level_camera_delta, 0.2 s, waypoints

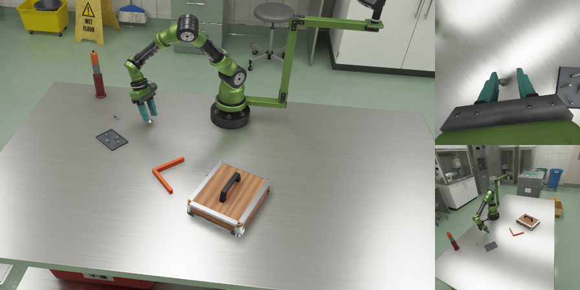R -250 1040 1427, 26 94 -24, -52 -7 -85, 40. Camera 1092, 2 64 77, 100 -3 0

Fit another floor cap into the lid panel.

R488513522505514496500
